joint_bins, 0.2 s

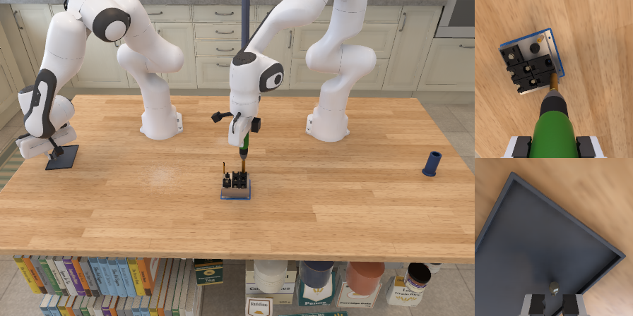R joints -7 33 -43 142 61 25 31, 279 -736 28, 1 0 -100, 71 -70 0, 13. L joints 10 3 37 138 -3 39 -58, 395 0 193, 0 0 -100, -95 30 0, 35. Camera 1416 6 894, -79 -2 -61, -2 100 0

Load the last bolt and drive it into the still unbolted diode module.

128 128 128 128 128 128 128 43 128 129 128 128 127 128 128 0
